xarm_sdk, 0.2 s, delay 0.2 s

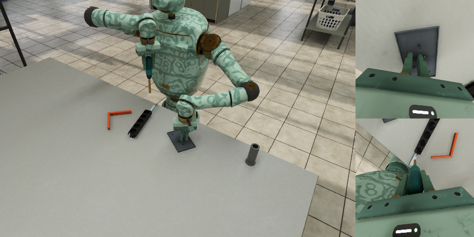R 330 20 298, 0 0 -100, 82 -57 0, 32. L 416 293 22, 1 0 -100, 58 -81 0, 13. Base. Camera 1184 724 866, -66 -41 -63, -54 84 3
right.set_servo_cartesian([329.7, 19.7, 298.2, 179.8, 0.1, 55.1])
right.set_gripper_position(248)
left.set_servo_cartesian([416.2, 293.4, 22.3, 179.9, -0.4, 35.7])
left.set_gripper_position(104)
base.move(0.0, 0.0, 0.0)

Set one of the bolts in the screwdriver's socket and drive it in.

right.set_servo_cartesian([329.7, 19.7, 299.0, 179.8, 0.1, 55.1])
right.set_gripper_position(170)
left.set_servo_cartesian([415.8, 293.0, 16.8, 179.8, -0.4, 35.8])
